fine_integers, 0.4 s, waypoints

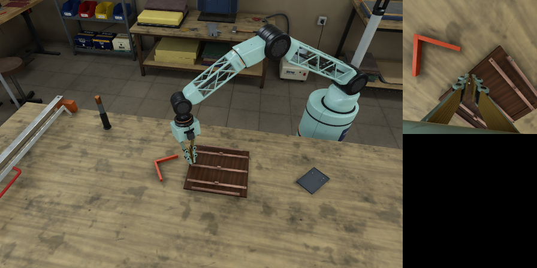R -327 -904 48, 16 -1 -99, 27 96 4, 6. Base. Camera 350 -1506 1120, -50 50 -70, 71 70 0
-32745,-90398,4823,4087,29568,213,636,0,0,0

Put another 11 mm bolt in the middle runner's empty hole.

-32729,-90286,3799,4071,29555,31,746,3,3,0
